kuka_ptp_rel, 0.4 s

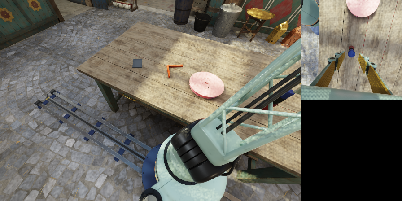R joints 94 17 116 1 46 56, -3 -611 252, 1 -1 -100, 50 -87 1, 62. Torso joints 6. Base. Camera 41 174 664, 48 -29 -83, -51 -86 0

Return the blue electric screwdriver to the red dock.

END
